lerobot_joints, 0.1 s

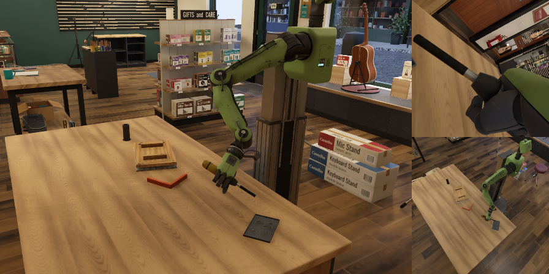R joints -34 65 88 -52 74, 287 -654 118, -19 -42 -89, 74 -65 15, 0, tips 35 65 102, 20 39 66, 5 37 67, -10 35 60. Torso joints 809. Base. Camera 1267 -1285 750, -81 48 -34, 50 86 1
{"j1.pos": -34.2, "j2.pos": 64.7, "j3.pos": 88.0, "j4.pos": -51.7, "j5.pos": 74.4, "grip.pos": 0, "thumb_x.pos": 35.0, "thumb_y.pos": 64.6, "thumb_z.pos": 102.2, "index_x.pos": 20.0, "index_y.pos": 39.0, "index_z.pos": 66.3, "middle_x.pos": 5.3, "middle_y.pos": 37.4, "middle_z.pos": 66.6, "ring_x.pos": -9.6, "ring_y.pos": 34.9, "ring_z.pos": 60.3, "t1.pos": 808.6, "forward.pos": 0.0, "left.pos": 0.0, "turn_left.pos": 0.0}

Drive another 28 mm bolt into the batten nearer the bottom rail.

{"j1.pos": -32.4, "j2.pos": 62.9, "j3.pos": 86.5, "j4.pos": -50.9, "j5.pos": 72.2, "grip.pos": 0, "thumb_x.pos": 34.7, "thumb_y.pos": 65.4, "thumb_z.pos": 101.7, "index_x.pos": 20.8, "index_y.pos": 46.8, "index_z.pos": 57.3, "middle_x.pos": 5.2, "middle_y.pos": 45.3, "middle_z.pos": 61.2, "ring_x.pos": -10.6, "ring_y.pos": 42.9, "ring_z.pos": 54.3, "t1.pos": 780.6, "forward.pos": 0.0, "left.pos": 0.0, "turn_left.pos": 0.0}
